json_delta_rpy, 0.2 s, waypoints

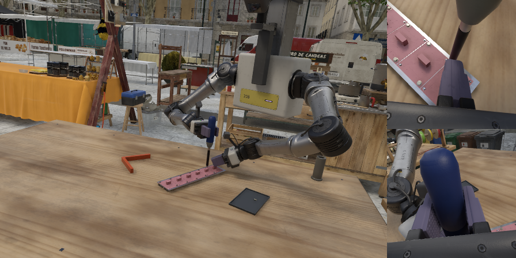R 399 -7 177, 27 96 2, 96 -27 0, 31. L 379 12 45, 49 -72 -48, -83 -56 0, 0. Base. Camera 1240 689 501, -69 -66 -28, -71 70 9

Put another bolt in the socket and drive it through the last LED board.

{"right": {"position": {"x": 0.3, "y": 1.0, "z": -1.0}, "rotation": {"roll": 0.1, "pitch": 0.0, "yaw": 0.1}, "grip": 0.00}, "left": {"position": {"x": -0.7, "y": 0.3, "z": -2.9}, "rotation": {"roll": 0.2, "pitch": 0.2, "yaw": 0.1}}, "base": {"forward": 0.0, "left": 0.1, "turn_left": 0.0}}
